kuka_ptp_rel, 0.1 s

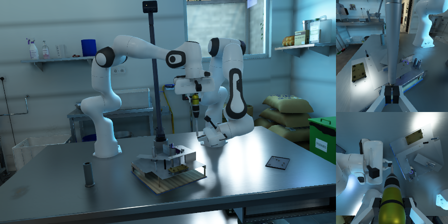R joints 29 15 31 95 -10 71 62, 414 168 374, 3 1 -100, -1 -100 -1, 34. L joints -41 14 39 150 76 72 21, 419 183 166, -8 -97 -23, -100 9 0, 3. Camera 1630 -83 572, -98 9 -20, 10 99 -6

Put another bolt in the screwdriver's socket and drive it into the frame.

R: PTP_REL {A1 -0.04, A2 -0.04, A3 -0.03, A4 0.43, A5 0.01, A6 -0.40, A7 0.00}
R: GRIP(24.5)
L: PTP_REL {A1 -0.07, A2 0.40, A3 -0.11, A4 -0.12, A5 -0.09, A6 0.29, A7 -0.13}
L: GRIP(5.4)
